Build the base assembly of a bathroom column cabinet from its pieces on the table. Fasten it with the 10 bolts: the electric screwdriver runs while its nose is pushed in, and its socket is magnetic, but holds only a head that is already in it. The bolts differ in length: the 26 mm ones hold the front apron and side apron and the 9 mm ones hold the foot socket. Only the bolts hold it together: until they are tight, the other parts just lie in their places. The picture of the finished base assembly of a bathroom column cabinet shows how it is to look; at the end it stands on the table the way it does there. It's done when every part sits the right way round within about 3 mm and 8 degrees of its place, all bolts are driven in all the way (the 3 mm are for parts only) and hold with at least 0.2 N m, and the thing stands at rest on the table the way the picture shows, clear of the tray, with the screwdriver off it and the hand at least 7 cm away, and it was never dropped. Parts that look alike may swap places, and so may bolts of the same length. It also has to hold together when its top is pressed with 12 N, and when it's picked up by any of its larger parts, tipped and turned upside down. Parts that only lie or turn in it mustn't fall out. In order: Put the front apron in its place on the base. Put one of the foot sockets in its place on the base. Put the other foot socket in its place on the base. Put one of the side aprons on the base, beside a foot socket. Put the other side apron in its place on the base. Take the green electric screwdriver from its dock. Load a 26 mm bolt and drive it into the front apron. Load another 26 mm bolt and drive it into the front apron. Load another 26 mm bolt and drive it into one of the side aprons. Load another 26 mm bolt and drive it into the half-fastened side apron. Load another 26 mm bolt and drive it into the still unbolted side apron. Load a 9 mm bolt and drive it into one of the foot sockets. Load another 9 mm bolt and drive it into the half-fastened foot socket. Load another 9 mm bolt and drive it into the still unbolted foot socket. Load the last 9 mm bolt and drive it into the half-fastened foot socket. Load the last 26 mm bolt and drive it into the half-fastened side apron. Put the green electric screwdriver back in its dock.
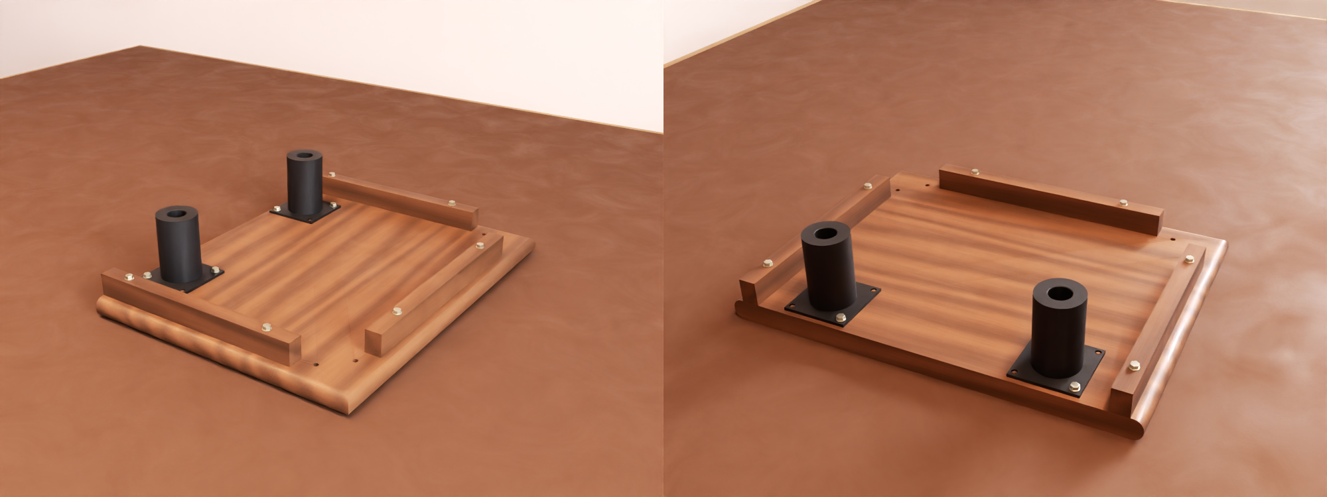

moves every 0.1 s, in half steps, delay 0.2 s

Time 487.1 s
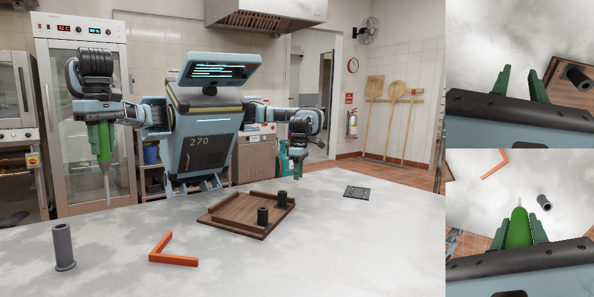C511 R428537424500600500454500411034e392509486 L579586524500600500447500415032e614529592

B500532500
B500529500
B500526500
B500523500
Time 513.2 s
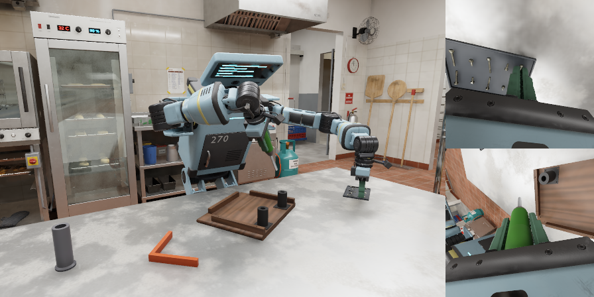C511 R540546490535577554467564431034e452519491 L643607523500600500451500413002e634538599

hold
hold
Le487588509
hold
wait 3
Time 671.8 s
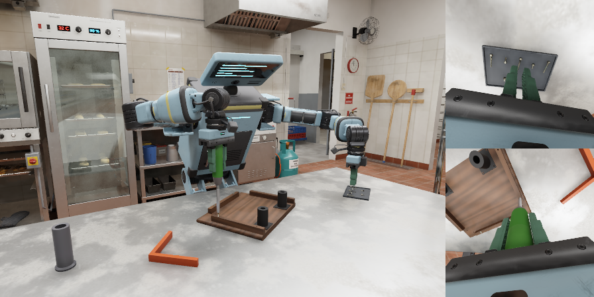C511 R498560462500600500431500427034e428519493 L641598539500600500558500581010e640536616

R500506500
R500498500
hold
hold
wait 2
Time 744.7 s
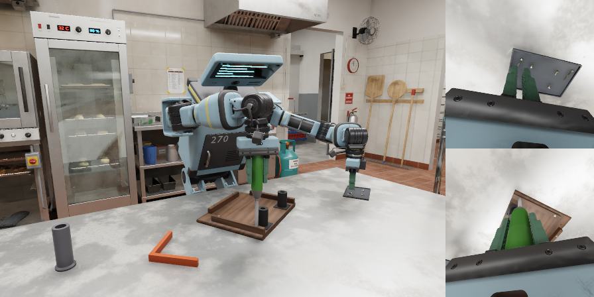C511 R527564444500600500401500488034e468520493 L634599528500600500549500587010e633552604

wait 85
L501502498
L500506496
L498510495
L497514496
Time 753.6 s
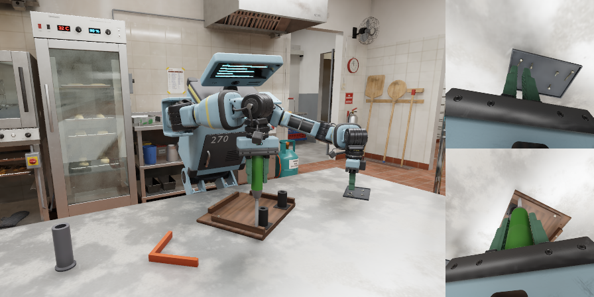C511 R527565444500600500401500488034e468520493 L634599528500600500549500587010e633552604

L497518496
L497518496
L499516497
L499510497500502500500
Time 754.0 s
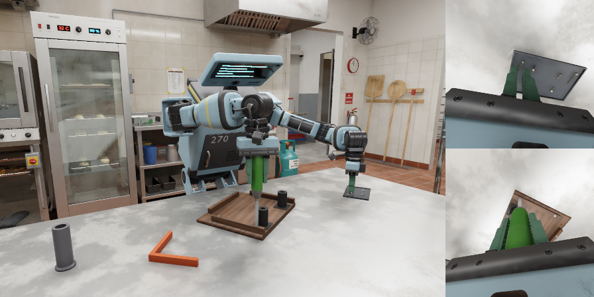C511 R527565444500600500401500488034e468520493 L634602527500600500549500587010e633553604

L499506497
hold
hold
hold
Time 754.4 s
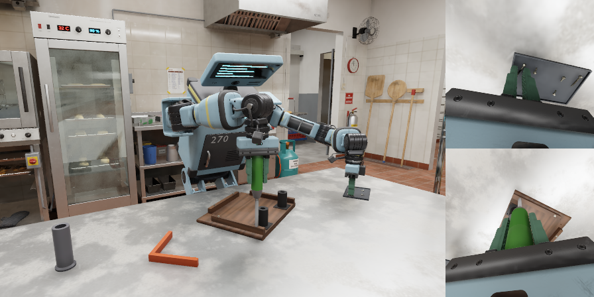C511 R527565444500600500401500488034e468520493 L634605527500600500550500587010e632554604

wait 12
L501502498
L501506498
L500508500
L499508502
L501508503
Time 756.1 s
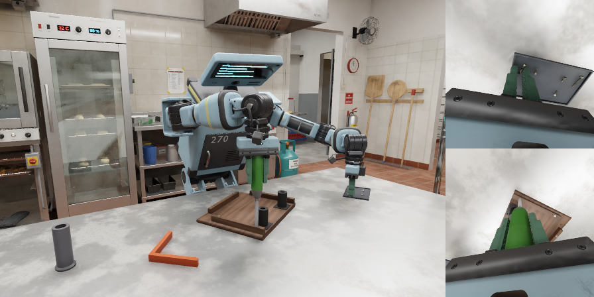C511 R527565444500600500401500488034e468520493 L634605527500600500550500587010e632554603

L501510503
L503510504
hold
L503508504
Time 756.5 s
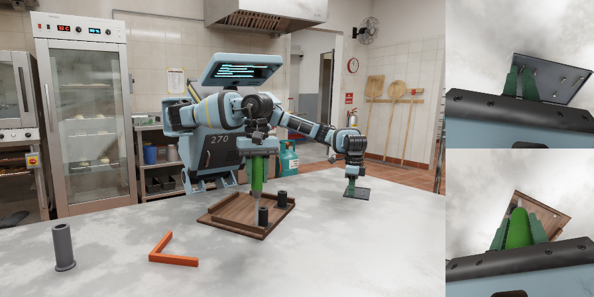C511 R527564444501600500401500488034e468520493 L634606527500600500550500587010e632554604

hold
L504508506
L504510506
hold
hold
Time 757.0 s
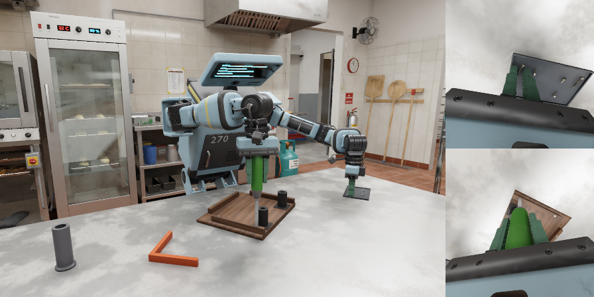C511 R526565444501600500401501488034e468520493 L634606527500600499550501587011e632554605

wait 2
L504510506504498500497
hold
L503508504503500499497
hold
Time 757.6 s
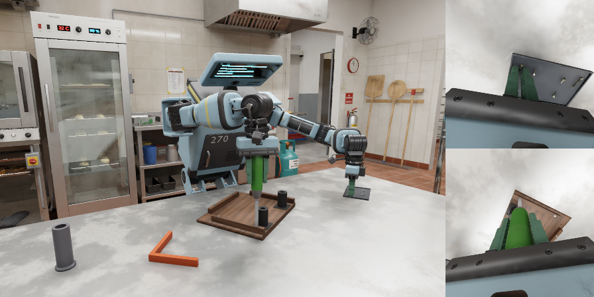C511 R526565444501600500401501488034e468520493 L634606528500600500549501587006e632554605

hold
hold
L499510502
hold
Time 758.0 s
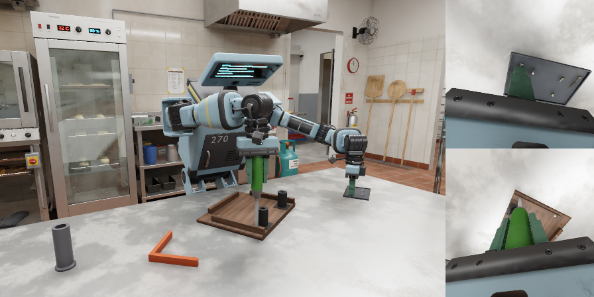C511 R527564444500600500401500488034e468520493 L635605528500600500549500587000e633554605

hold
hold
hold
Le463572493
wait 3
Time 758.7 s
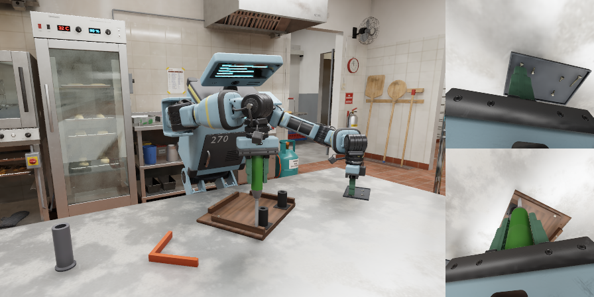C511 R527564444500600500401500488034e468520493 L634605527500600500550500587000e630558604

hold
hold
hold
hold
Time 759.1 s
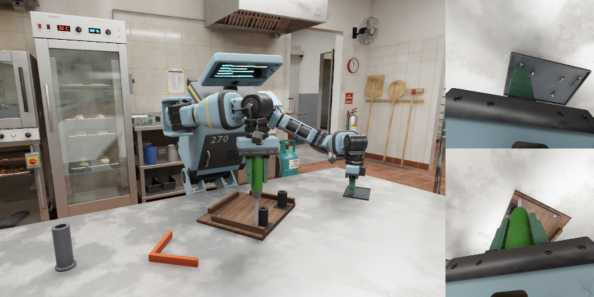C511 R527564444501600500401500488034e468520493 L635605528500600500549500587000e628563604

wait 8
L500510500502500501510
hold
hold
L500510500
hold
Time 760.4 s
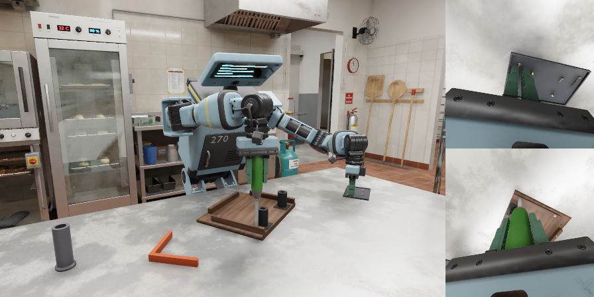C511 R527564444501600500401501488034e468520493 L634605528500600500549500587010e628563603

L500508500
L500502500
L503494504
L505484507
L513474520
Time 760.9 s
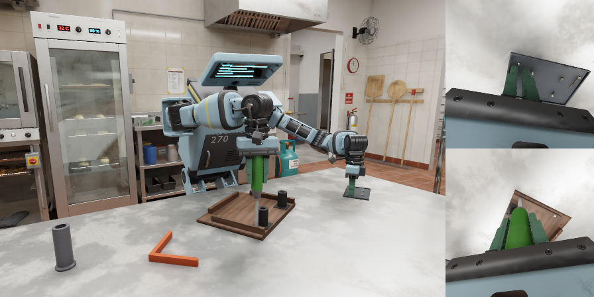C511 R527565444500600500401500488034e468520493 L634605528499600501549500587010e628563603

L523468536
L534466554500500500500
L539464566e536466569
L536474567
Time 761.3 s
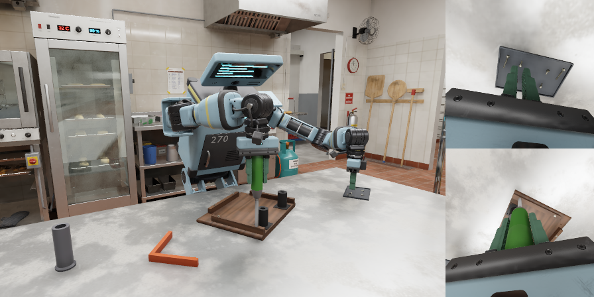C511 R527565444500600500401500488034e468520493 L638599534500600500549500587010e631561608

L532490558
L525506541
L516516526
L509520513
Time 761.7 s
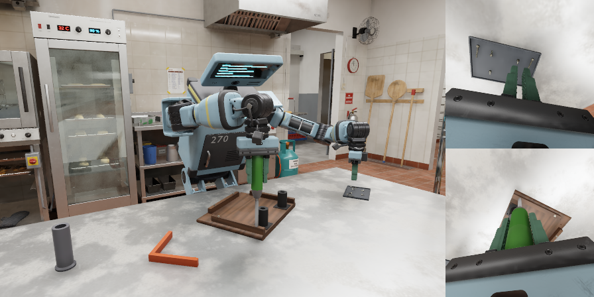C511 R527564444500600500401500488034e468520493 L646595548500600500549500587010e636556621

L505520504
L500514500
hold
hold
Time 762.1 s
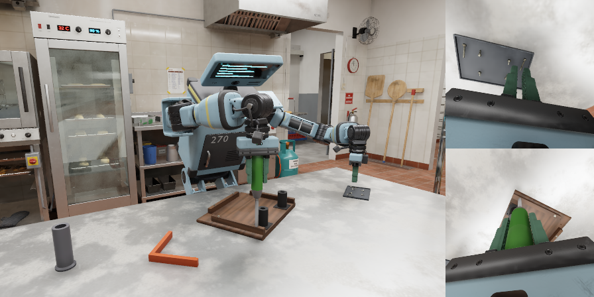C511 R527564444500600500401500488034e468520493 L648599550500600500549500587010e637556625

hold
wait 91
L501502498
L502506501
L503512504
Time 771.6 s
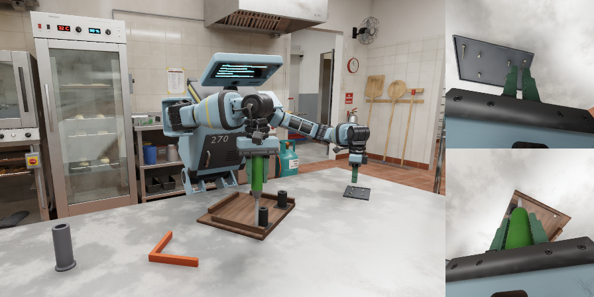C511 R527565444500600500401500488034e468520493 L647599550500600500549500587010e637557626

L504516506
L503516504
L503516504
L501516503
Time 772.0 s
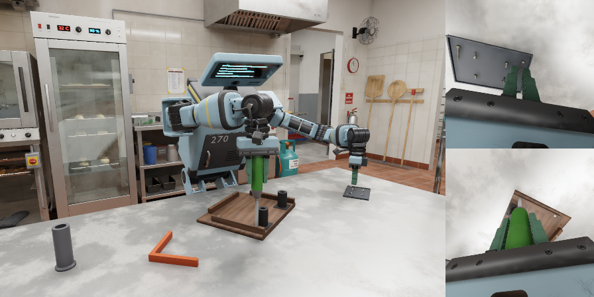C511 R527565444500600500401500488034e468520493 L648602551500600500549500587010e637557627

L502512501
L502506501
hold
hold
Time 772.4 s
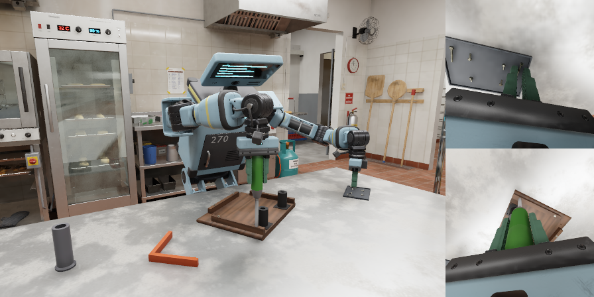C511 R527565444500600500401500488034e468520493 L648605552500600500549500587010e636558627

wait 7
L499502497
hold
hold
hold
hold
hold
L501504498
L501506498
L499508497
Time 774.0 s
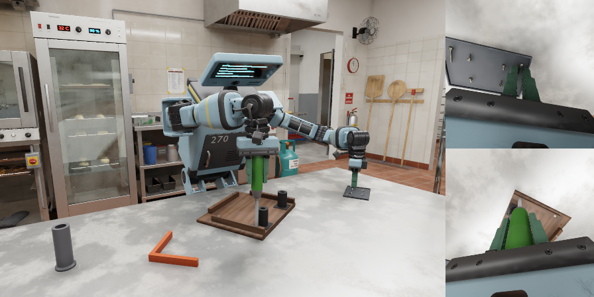C511 R527565444500600500401500488034e468520493 L648605552500600500549500587010e636558627

L499508497
L497508496
L497510496
hold
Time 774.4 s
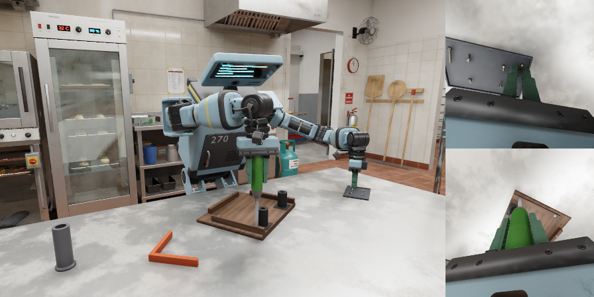C511 R527564444500600500401500488034e468520493 L648606552500600500549500587010e636558627

L496508494
hold
L495508493
L495508491
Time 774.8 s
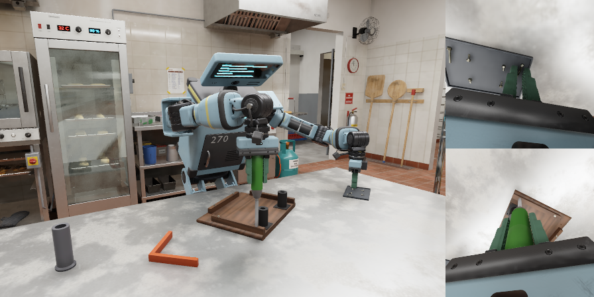C511 R527564444500600499401500488034e468520493 L648606552500600501549499587011e636559627

hold
L495506491
hold
hold
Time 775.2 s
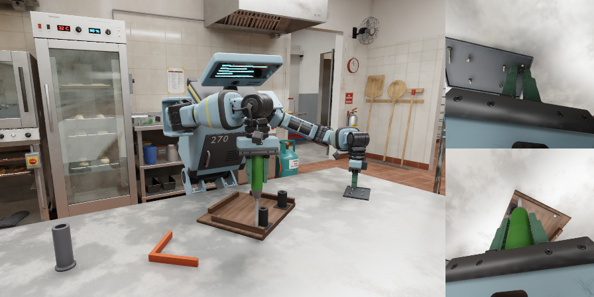C511 R527564444500600499401500488034e468520493 L648606552500600501549499587011e636559626

L496508494497502501497
hold
L495508493496500503497
hold
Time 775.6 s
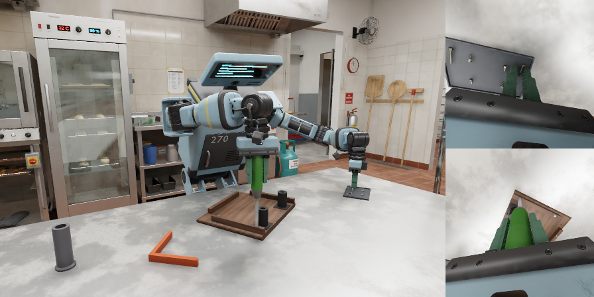C511 R527564444500600499401500488034e468520493 L648606551501600501549498587008e636559626

L500500500500500500497
hold
L501500498
L501500498500500500506
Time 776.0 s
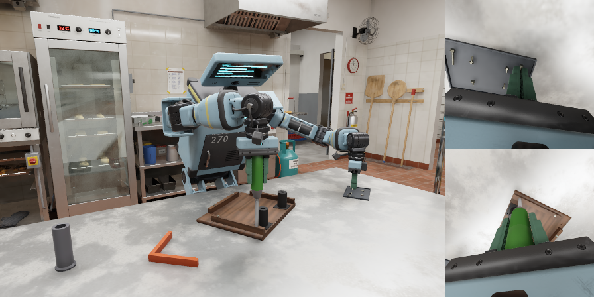C511 R527565444500600500401500488034e468520493 L647607551500600500549500587002e636559626

hold
hold
hold
hold
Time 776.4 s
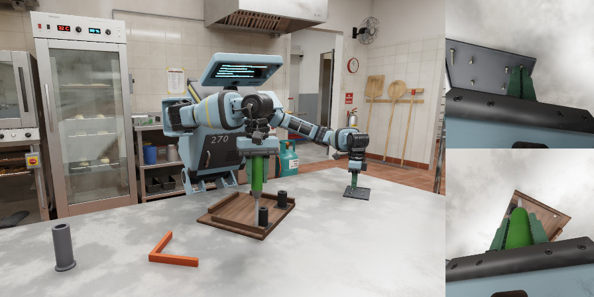C511 R527565444500600500401500488034e468520493 L647606551500600500550500587002e636559626

hold
hold
hold
Le478542489
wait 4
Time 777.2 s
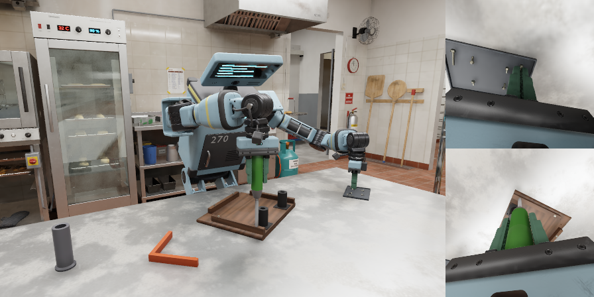C511 R527565444500600500401500488034e468520493 L647606551500600500550500587002e633564625

hold
hold
hold
hold
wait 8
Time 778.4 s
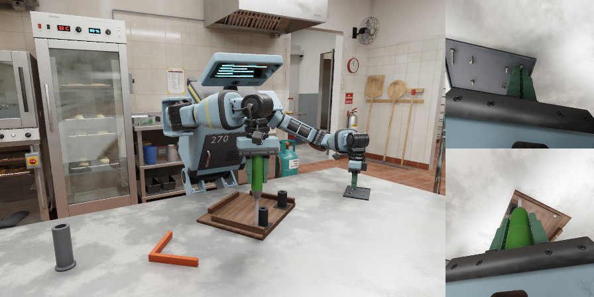C511 R527565444500600500401500488034e468520493 L647606551500600500550500587002e633564625

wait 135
R498508499499496502500 L500496500
R498488499 L500488500
R499448497499498502500 L501474498
R500426500 L497464496501498503500
R504436506499498497500 L487458496502494505500e510478489
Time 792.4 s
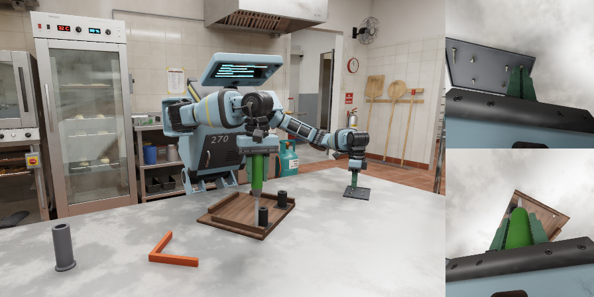C511 R526562444500600500401500486034e468519493 L648605551500600500550500587002e633564625

R507466517500498496500 L470458492503488512500e512470484
R513476529502498492500 L453460486506480519500e509470478
R522476546503496488500 L438466481509474527500e505474471
R532478567504494482500 L426474477511470532500e503478470
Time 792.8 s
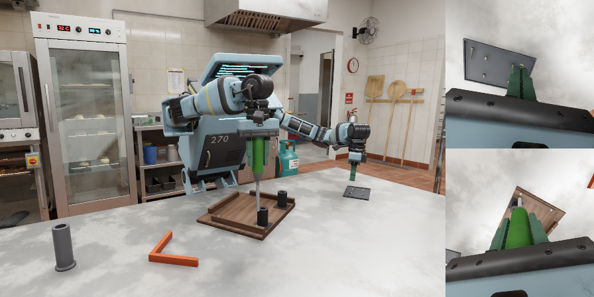C511 R528551446502600499401502485034e469514494 L643596549493600502543501590002e635560623

R537484583503492479500 L420478477510466534500e503482475
R540486591505492476500 L419478474507464535500e503486481
R541490594505490476500 L421478470505464536500e502486487
R546492593505490476500 L420476468503466535500
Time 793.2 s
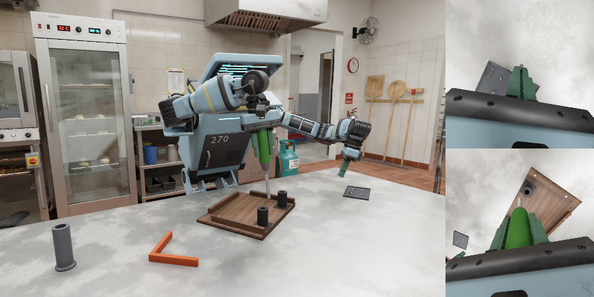C511 R535547461515599502403515481034e461515492 L627590544470595505520501598002e636555617

R547490594506492474500 L421472466500466536500e495510496
R545490595508492475500 L421474466498464537500
R541488594505490476500 L425472468496466536500
R542488592505490476500 L428476469496470531500
